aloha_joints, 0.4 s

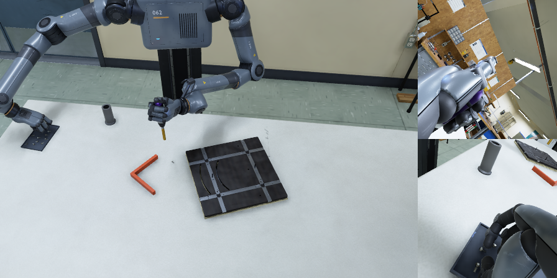R joints -7 75 -8 65 114 -91 -104, 285 -602 18, -22 1 -97, 23 97 -4, 2, tips 17 33 108, 25 60 109, 6 44 75, -13 40 67. L joints 10 23 -46 118 55 3 59, 477 -120 287, -5 -97 25, -98 1 -18, 0, tips 68 -94 79, 25 -47 84, 6 -38 74, -13 -39 73. Torso joints 654. Base. Camera 1411 43 1087, -69 5 -73, 7 100 0
[0.171, 0.404, -0.811, 2.054, 0.956, 0.053, 1.026, 0.00, 0.068, -0.094, 0.079, 0.025, -0.047, 0.084, 0.006, -0.038, 0.074, -0.013, -0.039, 0.073, -0.120, 1.306, -0.146, 1.126, 1.981, -1.582, -1.810, 0.02, 0.017, 0.033, 0.108, 0.025, 0.060, 0.109, 0.006, 0.044, 0.075, -0.013, 0.040, 0.067, 0.654, 0.000, 0.000, 0.000]

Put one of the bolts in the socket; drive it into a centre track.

[0.169, 0.403, -0.809, 2.056, 0.953, 0.046, 1.024, 0.00, 0.067, -0.095, 0.079, 0.025, -0.047, 0.082, 0.006, -0.039, 0.071, -0.013, -0.040, 0.071, -0.132, 1.309, -0.142, 1.141, 1.984, -1.573, -1.805, 0.02, 0.017, 0.033, 0.108, 0.025, 0.060, 0.109, 0.006, 0.044, 0.074, -0.013, 0.040, 0.066, 0.654, 0.000, 0.000, 0.000]
